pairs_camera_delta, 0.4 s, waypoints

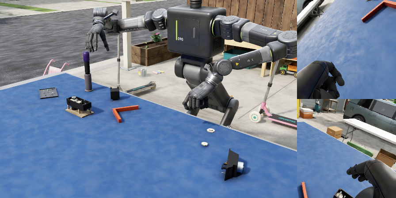R -238 -252 1605, 25 97 3, -43 14 -89, 96, tips 15 -12 123, 21 106 124, 4 106 125, -13 107 122, -28 104 102. L 208 52 1411, -2 93 38, 95 -11 31, 26, tips 16 -18 107, 16 -75 107, 6 -44 74, -10 -41 66, -22 -39 59. Base. Camera 1423, 0 -93 -38

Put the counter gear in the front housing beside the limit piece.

R: position x=+1 y=+0 z=+0 rotation rx=+0.0 ry=+0.0 rz=+0.1 thumb thumb_x=+0 thumb_y=+0 thumb_z=+0 index index_x=+0 index_y=+0 index_z=+0 middle middle_x=+0 middle_y=+0 middle_z=+0 ring ring_x=+0 ring_y=+0 ring_z=+0 little little_x=+0 little_y=+0 little_z=+0 | L: position x=+66 y=+36 z=-23 rotation rx=+0.2 ry=+0.9 rz=-0.5 grip=-1 thumb thumb_x=-1 thumb_y=+0 thumb_z=+0 index index_x=+0 index_y=+0 index_z=+0 middle middle_x=+0 middle_y=+0 middle_z=+0 ring ring_x=+0 ring_y=-1 ring_z=-1 little little_x=+0 little_y=+0 little_z=-1 | base forward=+0 left=+0 turn_left=+0.0
